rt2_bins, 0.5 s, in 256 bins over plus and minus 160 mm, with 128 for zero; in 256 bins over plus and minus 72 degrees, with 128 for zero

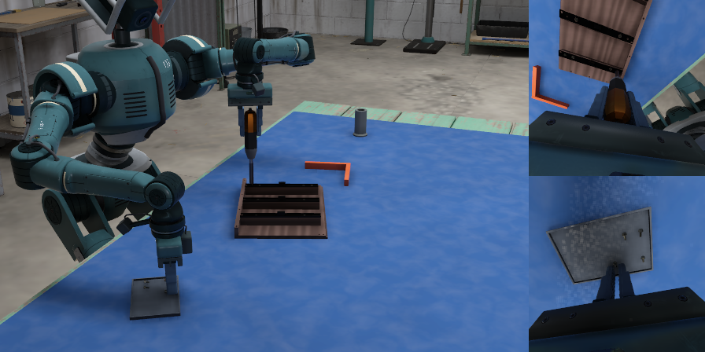R 545 -366 18, -1 1 -100, -74 67 1, 9. L 358 117 183, -1 1 -100, -75 -66 0, 32. Base. Camera 1478 -1224 747, -58 73 -37, 78 62 -1

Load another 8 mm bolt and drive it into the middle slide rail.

0 129 128 125 128 128 128 234 128 128 127 128 128 128 255 128 128 128
